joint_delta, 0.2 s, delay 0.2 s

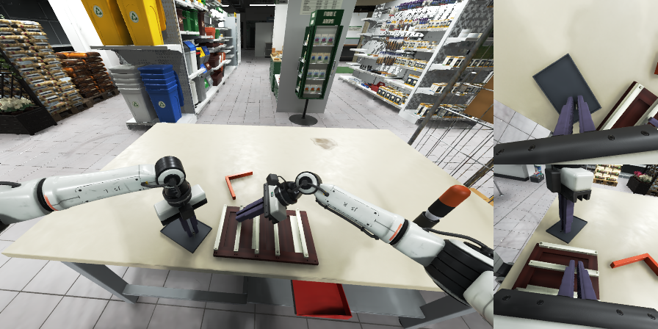R joints 55 26 -67 82 -85 56 -52, 495 51 38, -1 75 -66, 100 1 0, 7. L joints 75 46 -89 104 -103 83 100, 443 209 16, 0 0 -100, 66 -75 0, 11. Torso joints 309. Base. Head 4 38. Camera 155 6 531, 79 5 -61, 7 -100 0

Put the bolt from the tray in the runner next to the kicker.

R499498496495496501501501 L506498532433606526408500 B500500500 E499500
